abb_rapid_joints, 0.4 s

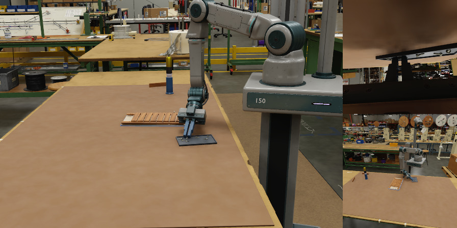R joints 117 71 3 113 65 53 -2, 89 -352 18, 84 1 -55, -1 100 0, 6. Torso joints 610. Base. Camera 1535 27 547, -92 -28 -28, -29 96 -2
MoveAbsJ [116.8,70.5,2.9,113.1,65.1,53.0,-2.5], vmax, fine, tool0;
g_MoveTo 6.0;
Set_torso [610.1];
Set_base [0.0,0.0,0.0];

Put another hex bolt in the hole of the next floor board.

MoveAbsJ [116.6,68.1,2.7,114.9,65.0,53.3,-1.8], vmax, fine, tool0;
g_MoveTo 0.1;
Set_base [-0.1,0.0,0.0];
